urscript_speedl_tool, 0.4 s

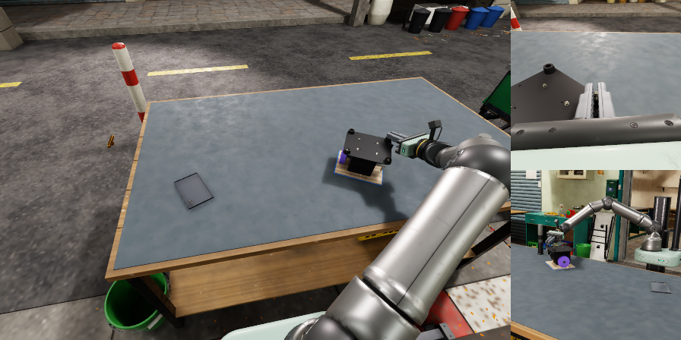R 510 552 721, -32 29 90, 94 -5 35, 6. Base. Camera 693, 0 71 70, 100 0 0

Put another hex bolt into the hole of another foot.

speedl(in_tool([-0.008, -0.001, 0.002, 0.00, 0.00, 0.00]), a=5)
rq_move(255)
set_base([0.000, 0.000, 0.000])
